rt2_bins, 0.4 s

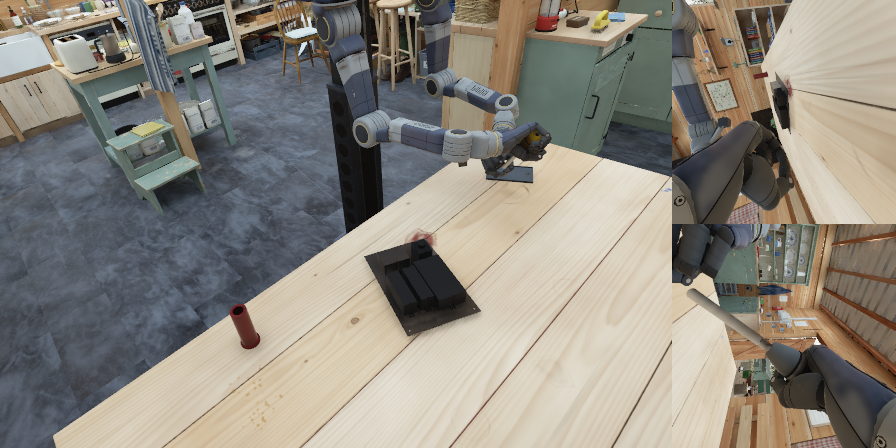R 659 -62 1010, 83 31 -46, -10 89 44, 0, tips 36 63 103, 20 35 71, 6 34 69, -9 31 65, -22 31 61. L 526 0 870, 80 -33 -50, 39 92 2, 0, tips 19 -40 106, 19 -52 108, 7 -45 63, -10 -43 56, -22 -42 51. Base. Camera 1006 -995 1562, -63 46 -62, 66 74 -12

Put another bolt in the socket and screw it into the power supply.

0 117 141 106 128 129 130 255 128 128 128 128 128 128 128 128 129 129 128 128 128 128 128 113 128 120 136 116 110 255 128 128 128 128 128 128 128 128 128 128 128 128 128 128 128 128 128 128
